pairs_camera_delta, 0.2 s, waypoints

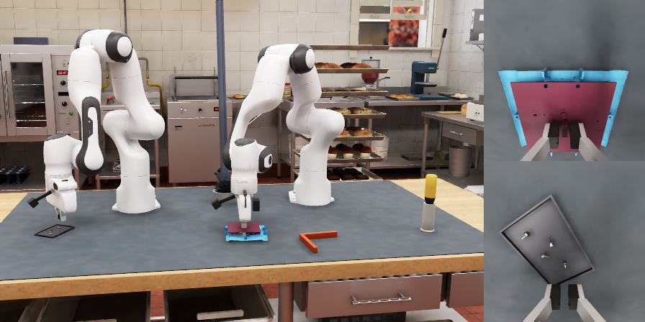R -629 193 1852, -1 98 20, -62 -16 77, 9. L 6 210 1802, -1 98 20, -4 -20 98, 12. Camera 612, 0 -98 -20

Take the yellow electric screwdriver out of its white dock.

R: position x=+0 y=+0 z=+0 grip=+1 | L: position x=+1 y=-10 z=-2
